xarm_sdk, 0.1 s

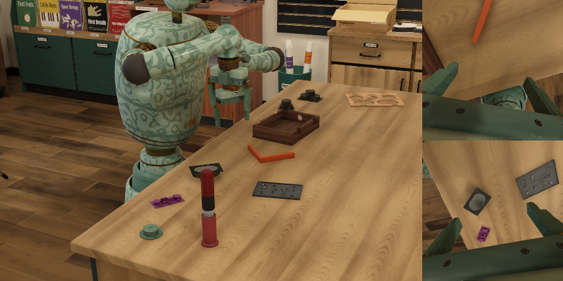R 471 -281 259, 1 0 -100, 100 0 1, 110. L 368 -64 119, 1 1 -100, -56 -83 -1, 110. Base. Camera 1287 -1850 855, -46 81 -38, 88 48 -3
right.set_servo_cartesian([471.1, -280.9, 259.0, 179.7, 0.0, 90.0])
right.set_gripper_position(850)
left.set_servo_cartesian([367.9, -63.7, 118.5, -179.3, -0.2, -33.8])
left.set_gripper_position(850)
base.move(0.0, 0.0, 0.0)

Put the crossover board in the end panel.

right.set_servo_cartesian([471.2, -280.1, 259.0, 179.7, 0.0, 90.0])
left.set_servo_cartesian([367.0, -72.1, 114.7, -179.9, -0.5, -34.3])
